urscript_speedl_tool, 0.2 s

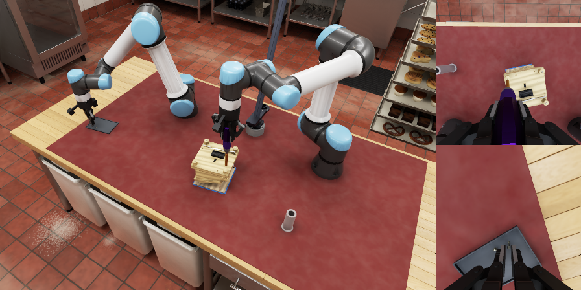R -662 1099 1311, 1 100 0, -62 1 78, 9. L 50 807 884, -1 100 1, -85 -2 52, 30. Camera 1143, 1 70 72, 100 -2 0

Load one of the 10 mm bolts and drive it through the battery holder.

speedl(in_tool([0.000, 0.000, 0.000, 0.00, 0.00, 0.00]), a=5) # right
rq_move(226) # right
speedl(in_tool([0.000, 0.000, 0.014, 0.00, 0.00, 0.00]), a=5) # left
rq_move(194) # left
